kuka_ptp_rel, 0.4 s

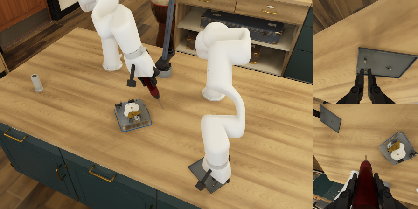R joints 27 29 21 70 10 83 43, 460 131 1067, -23 25 -94, 0 -97 -26, 36. L joints -4 40 -13 88 0 64 -37, 606 498 817, -22 9 -97, -38 -93 0, 8. Camera 1240 533 1739, -67 -31 -68, -43 90 0

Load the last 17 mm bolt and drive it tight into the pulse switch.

R: GRIP(20.3)
L: PTP_REL {A1 -0.06, A2 0.69, A3 0.27, A4 0.73, A5 -0.26, A6 -1.65, A7 -0.79}
L: GRIP(9.5)
